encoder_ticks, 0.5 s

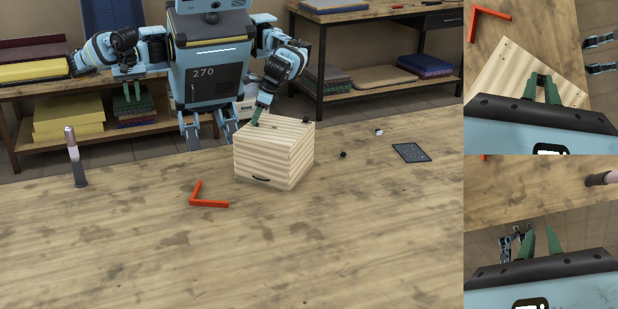R joints 122 67 -67 106 99 -114 40, 452 -387 1042, 0 0 -100, 1 -100 0, 24. L joints 119 8 -80 52 105 -91 -71, 615 14 954, -16 -35 -92, -91 42 0, 16. Torso joints 372. Base. Camera 2041 -462 1622, -85 23 -47, 28 96 -5
3438,2815,1286,3259,3175,751,2509,24,3407,2144,1143,2634,3239,1016,1243,16,372,0,0,2048

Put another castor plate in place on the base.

3439,2815,1286,3260,3175,751,2509,24,3428,2167,1153,2683,3238,1010,1321,0,372,0,0,2048
